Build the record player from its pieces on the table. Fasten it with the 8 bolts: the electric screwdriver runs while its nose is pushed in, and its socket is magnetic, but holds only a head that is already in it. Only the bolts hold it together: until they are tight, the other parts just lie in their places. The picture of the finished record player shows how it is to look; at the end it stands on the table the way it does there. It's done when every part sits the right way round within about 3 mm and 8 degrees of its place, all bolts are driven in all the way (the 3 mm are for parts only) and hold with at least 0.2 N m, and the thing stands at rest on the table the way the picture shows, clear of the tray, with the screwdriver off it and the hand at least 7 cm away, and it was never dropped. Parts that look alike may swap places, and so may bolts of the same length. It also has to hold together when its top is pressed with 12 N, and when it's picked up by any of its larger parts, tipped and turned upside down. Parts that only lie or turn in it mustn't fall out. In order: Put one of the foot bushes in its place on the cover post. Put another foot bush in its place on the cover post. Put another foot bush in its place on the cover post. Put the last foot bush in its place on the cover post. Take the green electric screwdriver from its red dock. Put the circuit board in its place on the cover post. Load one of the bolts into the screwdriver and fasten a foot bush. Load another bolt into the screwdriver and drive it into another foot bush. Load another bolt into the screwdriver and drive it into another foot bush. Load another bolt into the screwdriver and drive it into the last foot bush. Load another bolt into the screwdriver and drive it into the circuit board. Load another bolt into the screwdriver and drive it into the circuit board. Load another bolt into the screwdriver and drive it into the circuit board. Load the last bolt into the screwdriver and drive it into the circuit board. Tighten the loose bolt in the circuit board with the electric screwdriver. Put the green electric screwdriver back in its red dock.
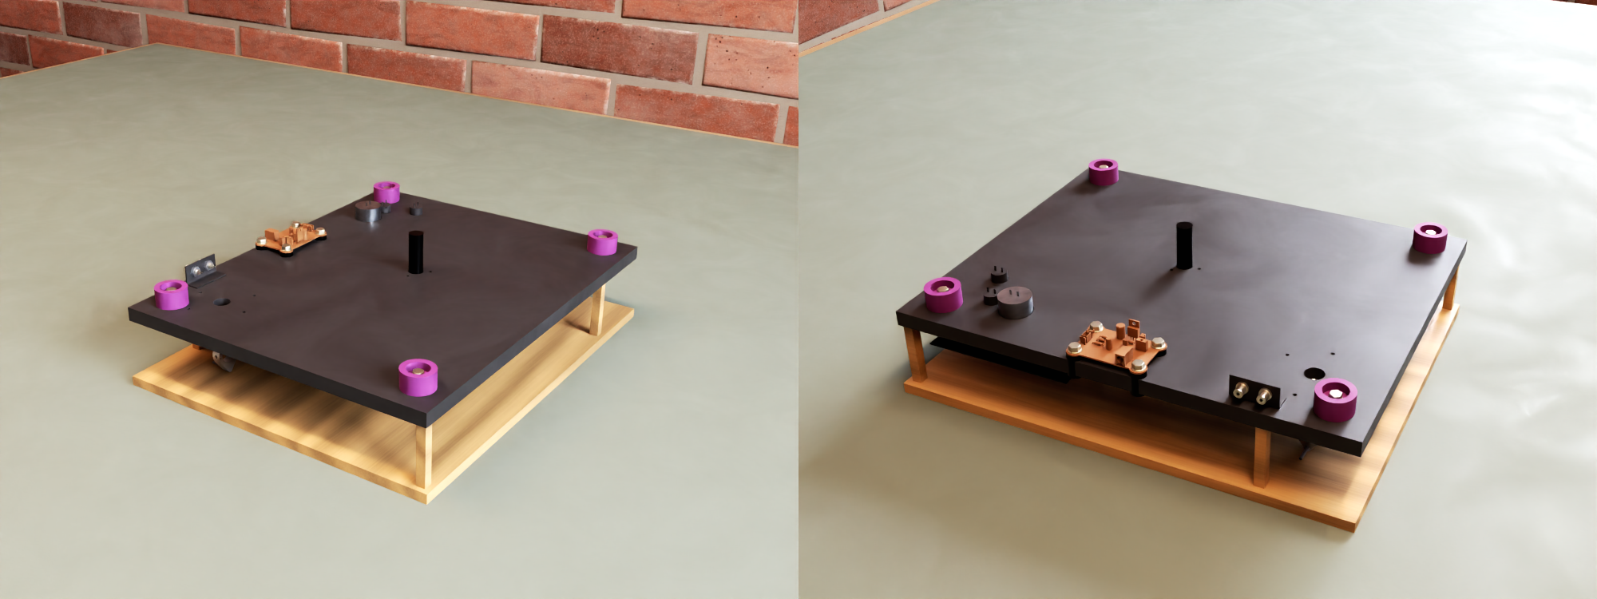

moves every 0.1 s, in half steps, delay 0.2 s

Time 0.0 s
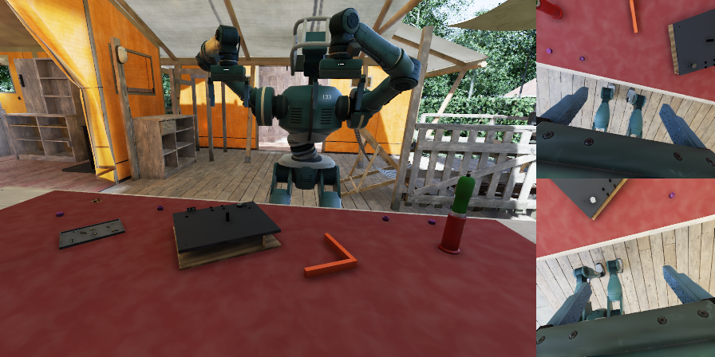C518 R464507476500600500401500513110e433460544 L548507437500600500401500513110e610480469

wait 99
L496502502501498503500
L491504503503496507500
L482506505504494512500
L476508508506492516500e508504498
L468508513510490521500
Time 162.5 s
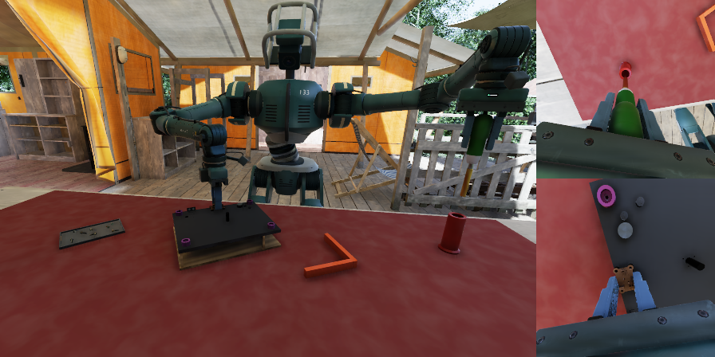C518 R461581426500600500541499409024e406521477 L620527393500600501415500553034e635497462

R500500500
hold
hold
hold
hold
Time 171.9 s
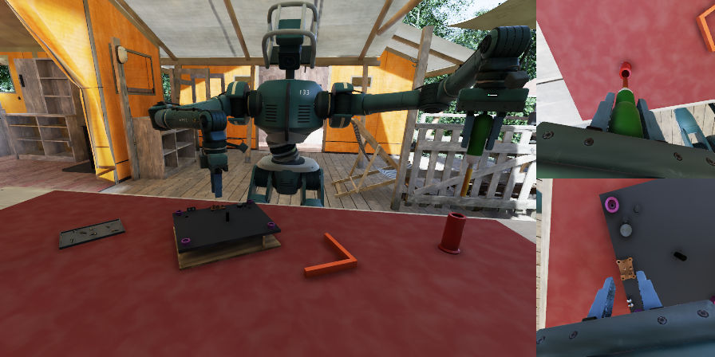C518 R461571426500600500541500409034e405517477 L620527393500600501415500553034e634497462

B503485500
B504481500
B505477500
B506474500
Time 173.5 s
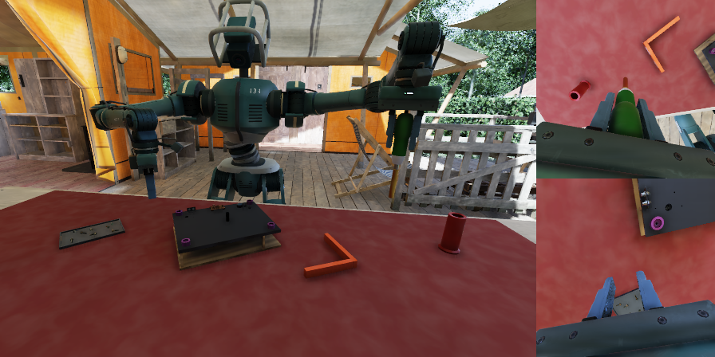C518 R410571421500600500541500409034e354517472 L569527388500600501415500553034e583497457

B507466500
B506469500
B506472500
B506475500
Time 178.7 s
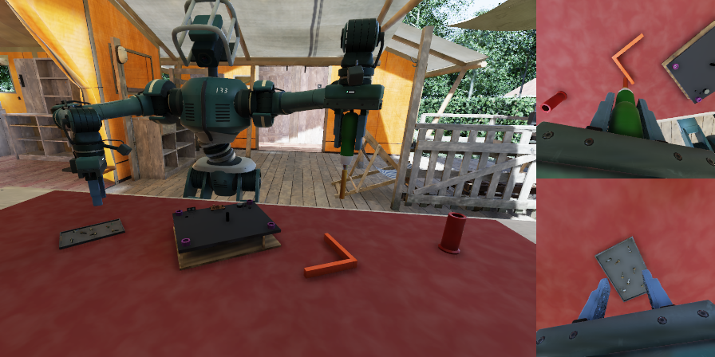C518 R383571409500600500541500409050e332518465 L543527386500600501415500552034e557497455

hold
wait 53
R496508502500504500483
R486532503500516500500
R473556504500526500466
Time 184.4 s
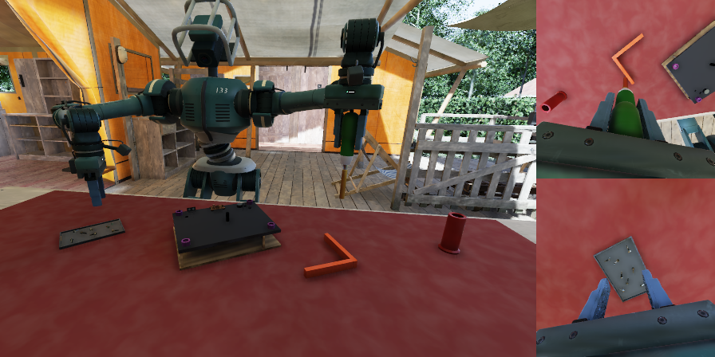C518 R383571409500600500541500409050e332518465 L543527386500600501415500552034e557497455

R466570504500532500500
R469568504500530500483
R482552502500518500500
R494532501
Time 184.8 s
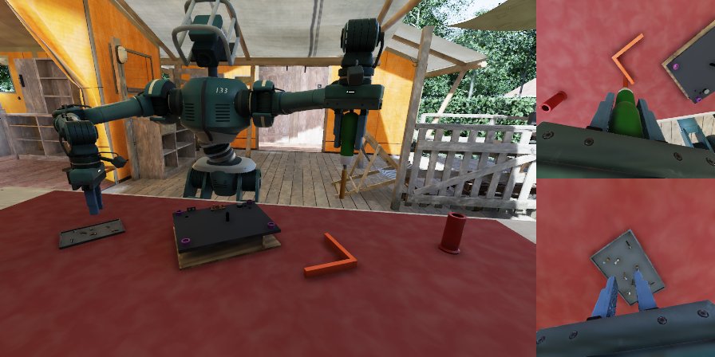C518 R377583410500600500523500403017e330523469 L543527386500600501415500552034e557497455

R499514502
R500504500498500499500
hold
hold
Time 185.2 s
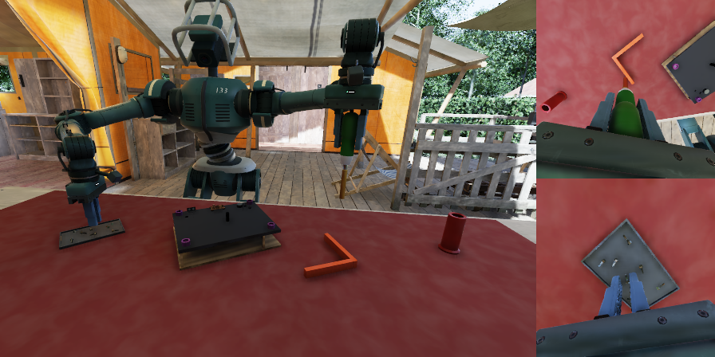C518 R376589410500600500518500402013e329525469 L543527386500600501415500552034e557497455

hold
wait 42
R499502502500498500503
R499506502500492500500
R497510501500486500496
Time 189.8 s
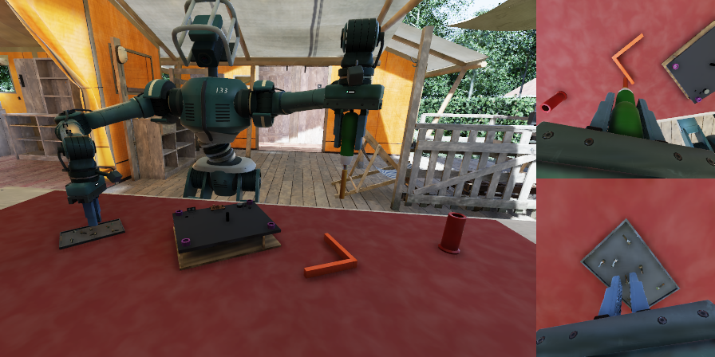C518 R376589410501600500519500402015e329525469 L543527386500600501415500552034e557497455

R497512501500484500500
R499514502500484500500
R500514500500490500500
R500512500
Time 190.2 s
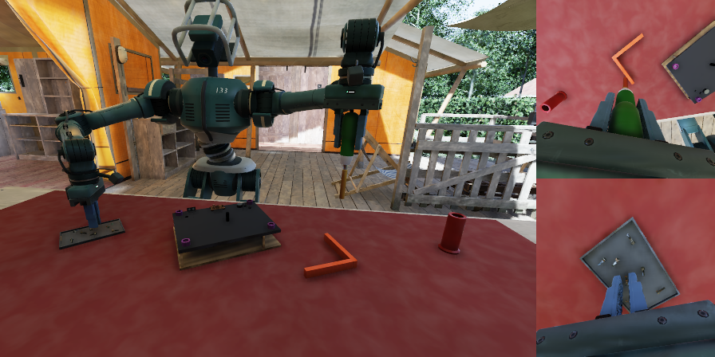C518 R375591410501600500529500404011e329526470 L543527386500600501415500552034e557497455

R500512500
R499512502
R499510502
R500506500
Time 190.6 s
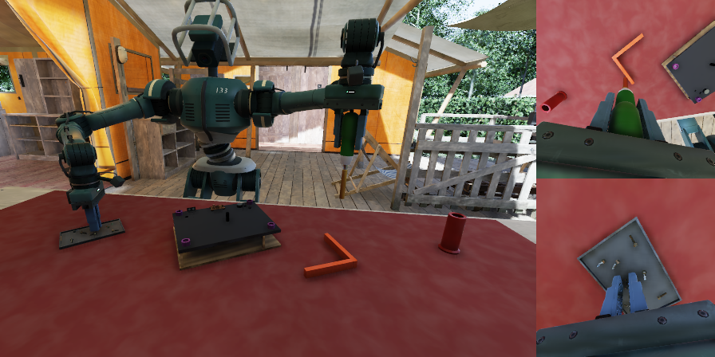C518 R375594410501600500530500405011e330527470 L543527386500600501415500552034e557497455

R500506500
R500500500
hold
hold
hold
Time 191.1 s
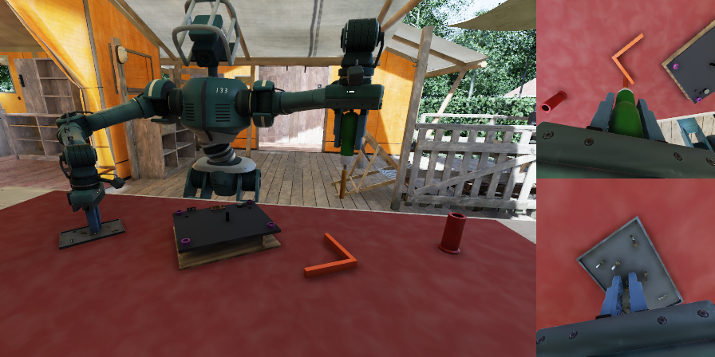C518 R375594410501600500530500405011e330527470 L543527386500600501415500552034e557497455

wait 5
R500500500500500500489
hold
hold
hold
hold
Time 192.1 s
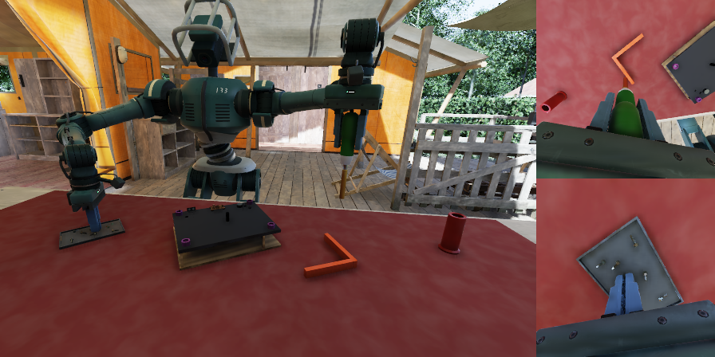C518 R375594410501600500530500405002e330527470 L543527386500600501415500552034e557497455

hold
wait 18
R500482500500502500500 L483500508501496503500
R502456501501508498500 L458504518501492506500
R506448506506528494500 L428506530502488511500
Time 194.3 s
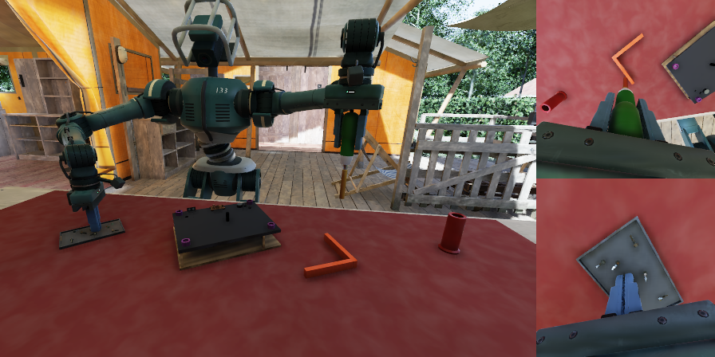C518 R375594410501600500530500405002e330527470 L543527386500600501415500552034e557498455

R513466513511556490500 L407506537502484516500
R517484518513572487500 L395506541502482516500
R520494517514576485500 L391506544504480517500
R518494516514578485500 L394508543504480517500e503506502
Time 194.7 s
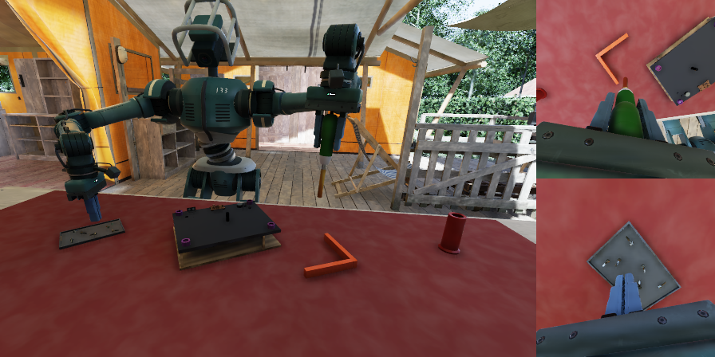C518 R377586412506600504503504400002e329526470 L527528393492600501410492544034e559501457

R519494515517580485500 L396512542502480518500
R519492515519578486500 L397510541502482518500
R519496515522576488500 L399512542504482517500
R519492515524576489500 L396510540504480517500e492506490
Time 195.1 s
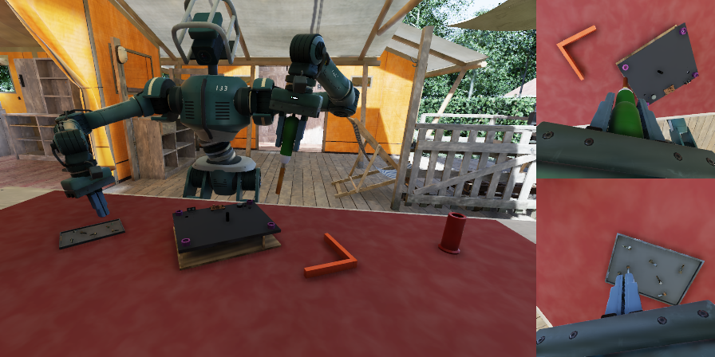C518 R381584415520598508450517415002e327526474 L505531401481598501407481531034e559502457

R520490517528576490500 L394512543504480517500
R520490517530574491500 L395510544502482518500
R518492516533572490500 L396510542502482518500
R518492516534572491500e486508510 L398508539502480518500e477504476
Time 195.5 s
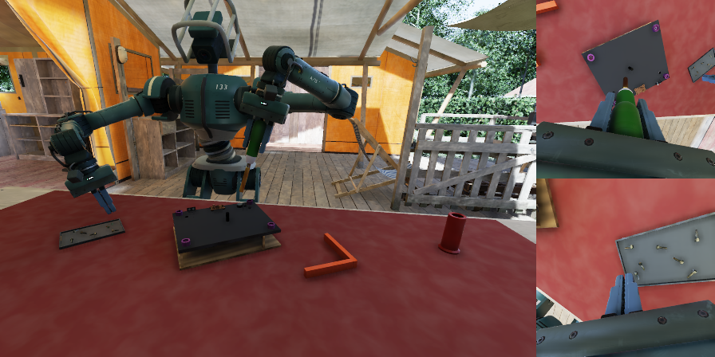C518 R385582419533594511416535458002e326528476 L483533410470595500406471517034e556504454

R518492516537572491500 L397510538504480517500
R519490515539572492500 L394510539504482517500
R518488516540568493500 L394508539501482517500
R519492519545566493500 L393510540501480517500e453504462
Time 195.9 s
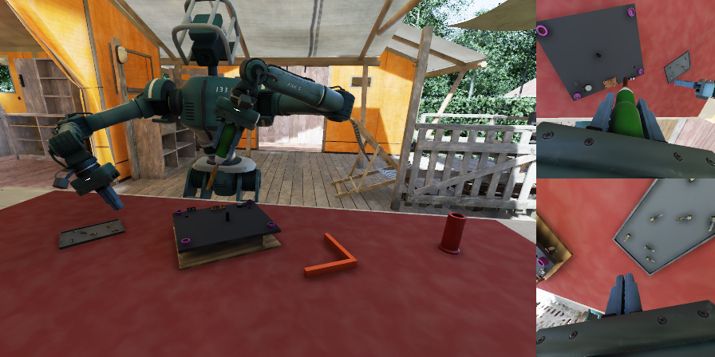C518 R389581422546588514411544514002e324529479 L462536418459591496409459503034e550506448

R518490516548566495500 L395510541504480517500
R516490515551564495500 L396510540504482517500
R516490515551562495500 L397512538501482517500
R516490515547558494500e490496512 L403518528500484514500e430512464
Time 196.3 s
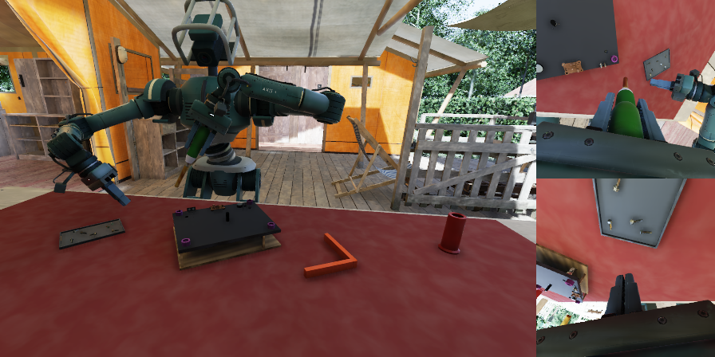C518 R392579426557581517433533566002e323530481 L440538427450586491414450490034e539507440

R516492513544554495500 L417530518502488511500
R512494510534544496500 L436534506500494507500
R507496507523528498500 L461530498
R504496505513516499500 L481518497499500502500
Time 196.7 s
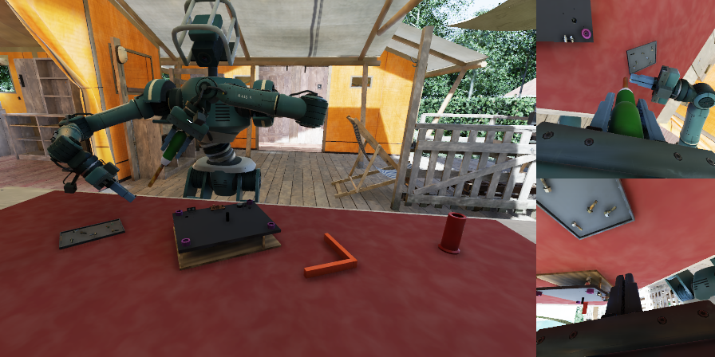C518 R396577429567572517467508594002e321530484 L422543432444582487420443481034e526511434

R503498502
L500500500
hold
hold
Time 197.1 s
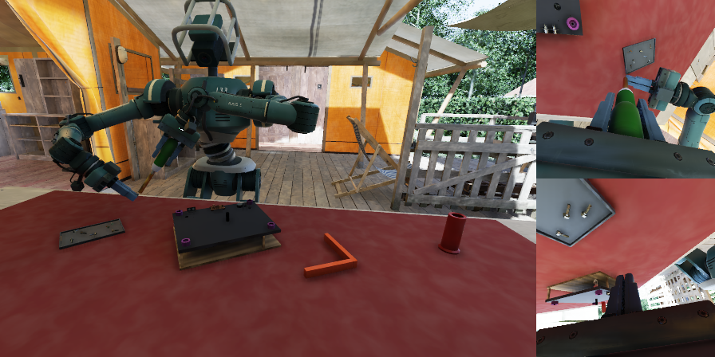C518 R397576429569570516477501597002e320530485 L418547432443581487421442481034e523513433

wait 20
L498500503
L492500509
L489502510
L491504506
L494506501
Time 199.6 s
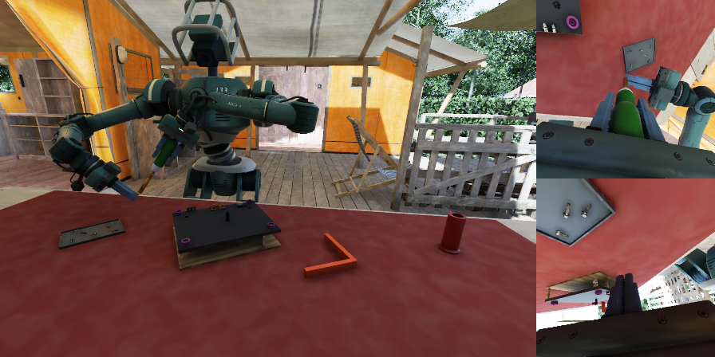C518 R397576429569570516477501597002e320530485 L417547433443581487421442481034e522513433

L493506500
L496504500
L497502501
hold
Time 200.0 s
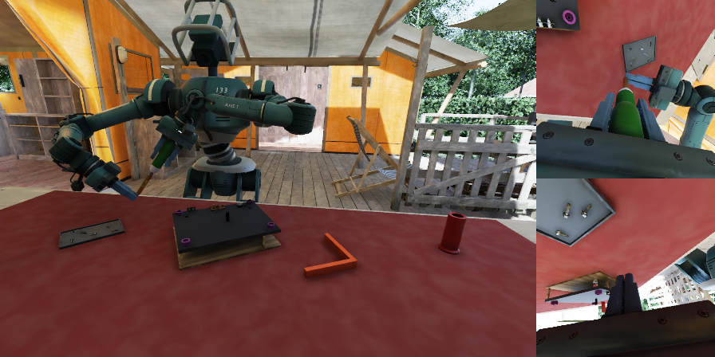C518 R396576429569571516477501597002e320530485 L415548433443581487421442481034e521514432

L500500500
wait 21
L500502500
L494510498
L487518499
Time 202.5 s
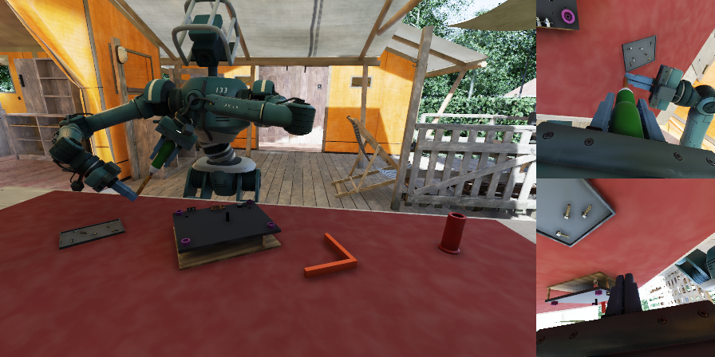C518 R396577429569571516477501597002e320530485 L415548433443581487421441481034e521514432

L487516499
hold
hold
hold
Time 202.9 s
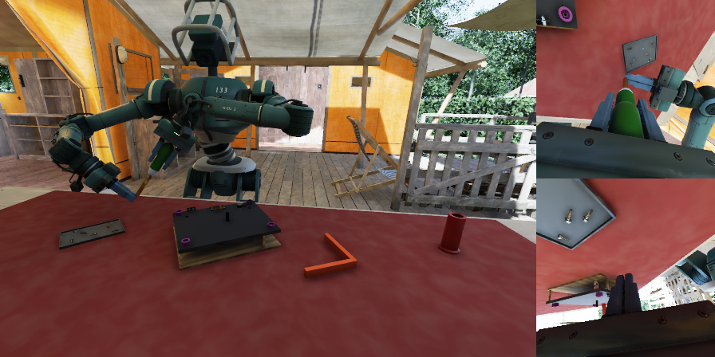C518 R396577429569571516477500597001e320530485 L414550433443581486421442481034e519515432

R504494500 L500498500
L504492500e504490500
L503492502
hold
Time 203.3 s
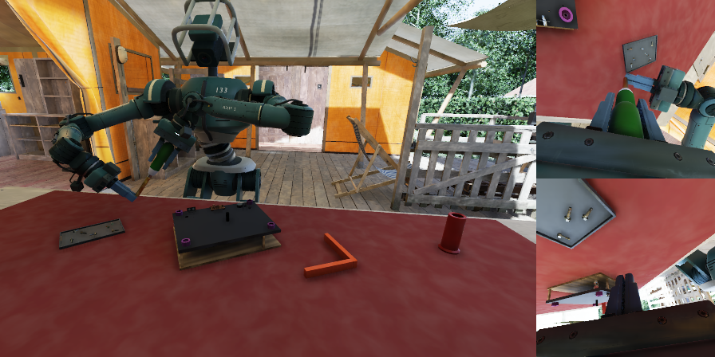C518 R396577429569571516477501597001e320529485 L415550433443581487421442481034e520514432

hold
L498500499
hold
hold
hold
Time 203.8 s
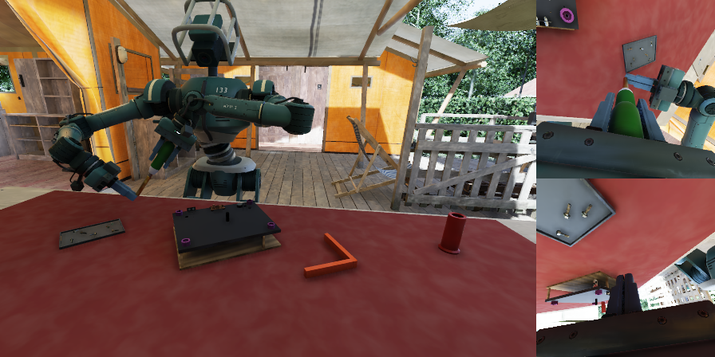C518 R396576429569571516477501597001e320529485 L415549433443581486421442481034e520513432

hold
hold
hold
hold
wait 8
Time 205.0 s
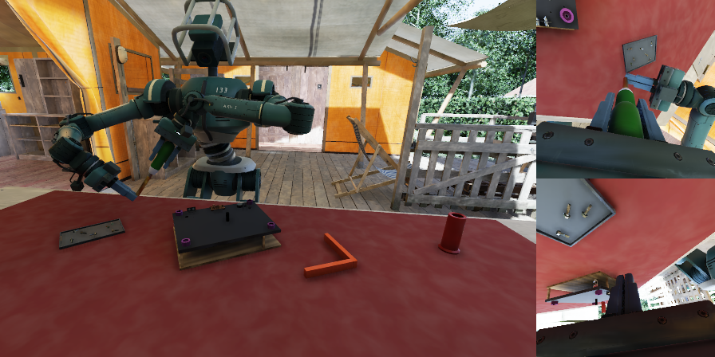C518 R396576429569570516477501597001e320530485 L415549433443581487421442481034e520513432

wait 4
R502500501500500500514
R502500501500500500510
hold
hold
hold
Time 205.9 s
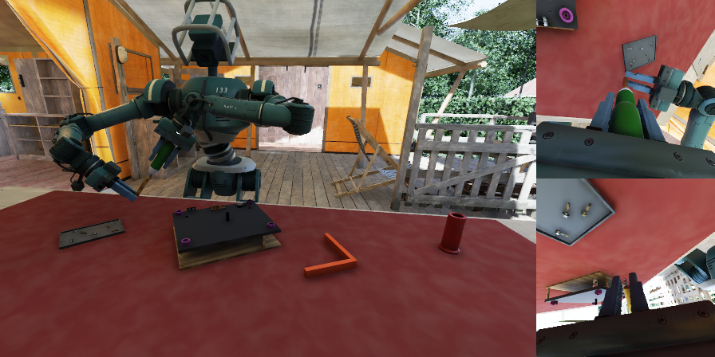C518 R397576429569570516477501597012e320530485 L415549433443581487421442481034e520514432

hold
hold
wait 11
R498498499 L502496501
R481490492500504507500 L515480503500498500500
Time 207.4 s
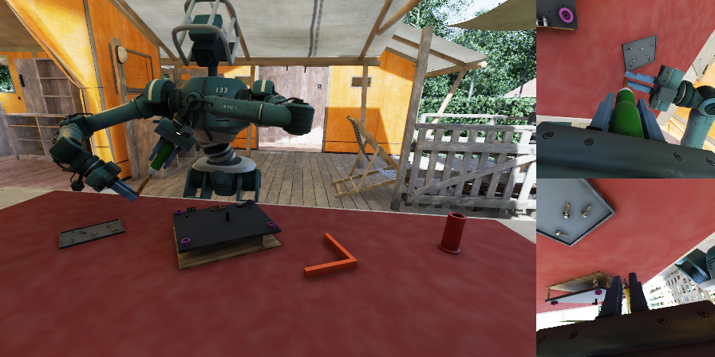C518 R397576429569570516477501597012e320530485 L415549433443581487421442481034e520514432

R461484482501510517500 L532464502501498498500
R453502470499520538500 L560462489504494493500
R451528461499530557504 L582474472506490487500
R452540457499536568500 L594486458508488484500
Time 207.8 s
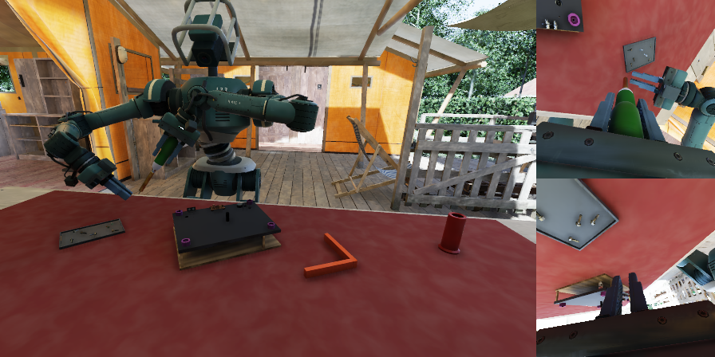C518 R390575426560579511484498599012e319526484 L421544433445583486420444479034e525510433

R451540458499538568500 L595494457509488482500e561478527
R453536462499536564497e527486451 L594494454509486482500
R457532467499530557500 L595494457509486482500
R471526479498520539500 L595492457509486482500
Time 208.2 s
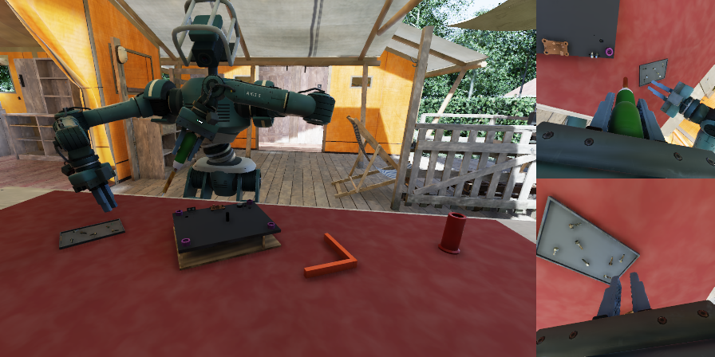C518 R380583418519598501512497599014e324523476 L441542424457589487416455468034e538506439

R487526491500510519500 L595492457508488481500
R497518498 L595492457508488481500
R500508500499500502500 L595492457509486482500
L596492455509486482500e526484522
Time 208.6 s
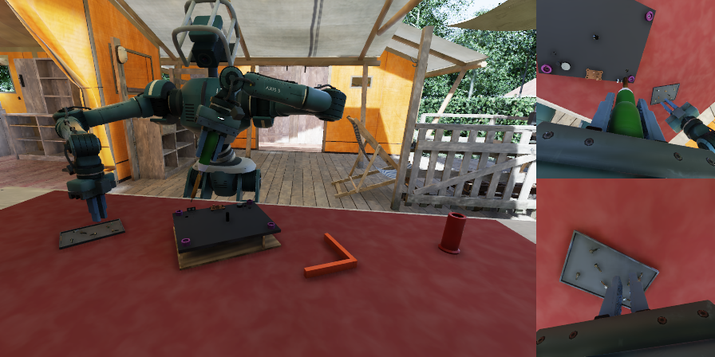C518 R376588415501600500522500598013e327523471 L460541415470595490415468458034e547504445

L596492455508486481500
L598494456509486479500
L595494457509486479500
L594490454509486482500
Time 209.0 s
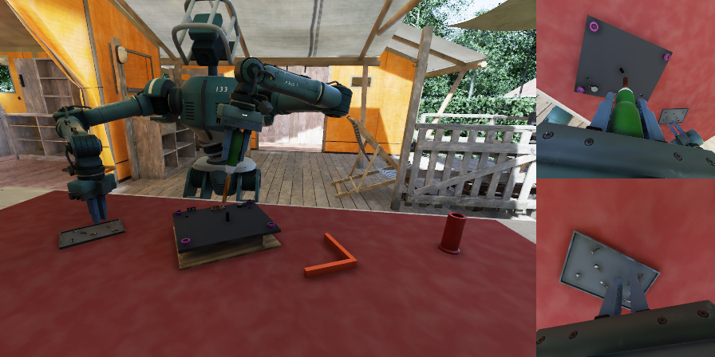C518 R376589415500600499521501598013e328522471 L481539406484598494416483448034e551502449

L592490457508486484500
L581502464505488484500
L562518474504492486500
L539526485504496491500
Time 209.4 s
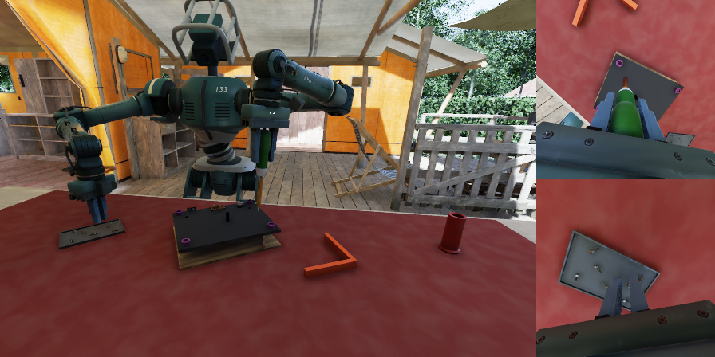C518 R376589415500600499521501598013e327522471 L499538397496600499421496439034e553500450

L516524494502498497500
L503514499
L499506502
hold
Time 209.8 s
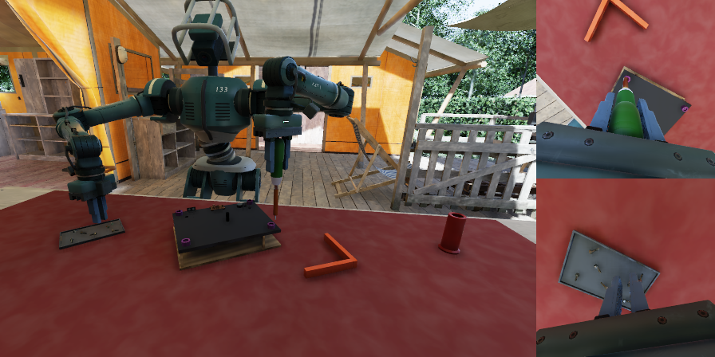C518 R376588415500600499521501598013e327522471 L505543395500600501422500438034e553502451

hold
hold
hold
hold
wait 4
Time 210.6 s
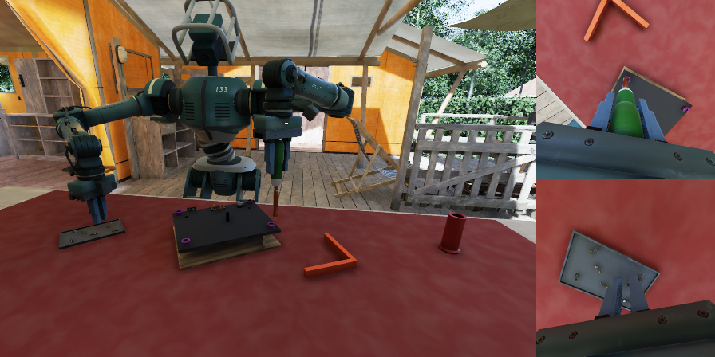C518 R376588415500600499521501598013e327522471 L505544395500600501422500438034e553502451

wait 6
L497500501
L494502501
L492504502
L490504501
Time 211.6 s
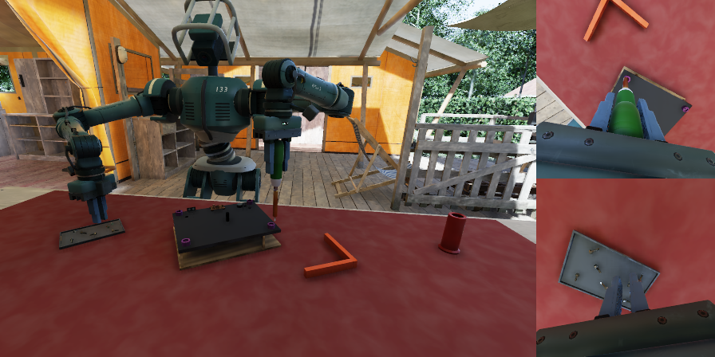C518 R376588415500600499521501598013e327522471 L504544395500600501422500438034e553502451

L490506501e497494498
L492506502
L494506501
L497506501
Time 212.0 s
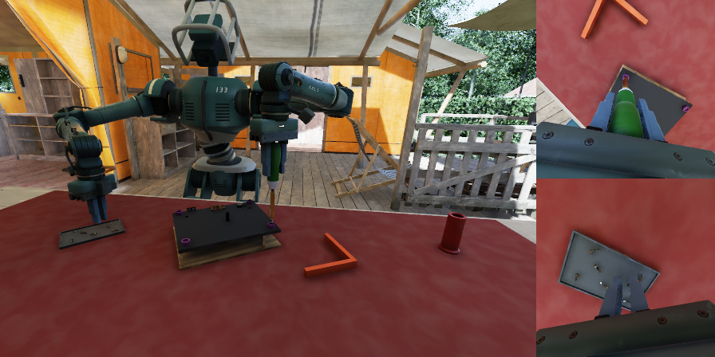C518 R376589415500600499521501598013e327523471 L502546396500600501422501438034e552502450

L500506500
L500504500
L500504500
L500504500
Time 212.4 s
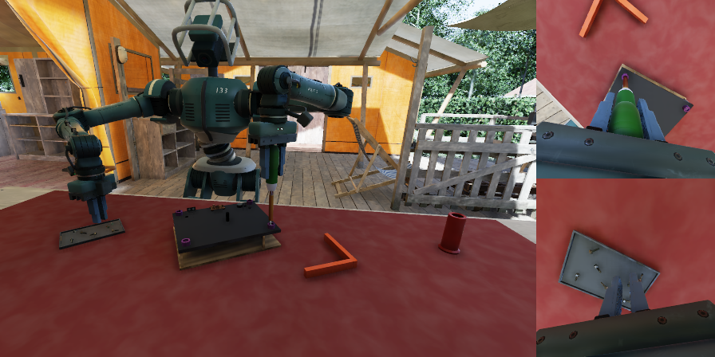C518 R376588415500600499521501598013e327523471 L502547396500600501422500438034e552502450

L501506498
L500498500
hold
hold
hold
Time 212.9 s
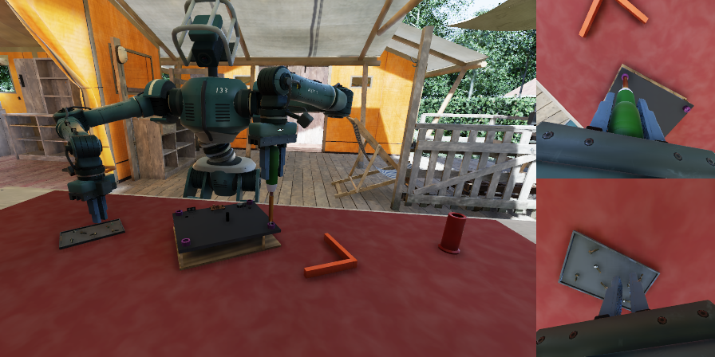C518 R376589415500600499521501598013e327523471 L502547395500600501422500438034e552503450

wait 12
L499500502
L499504502
L501510503
L502512504
hold
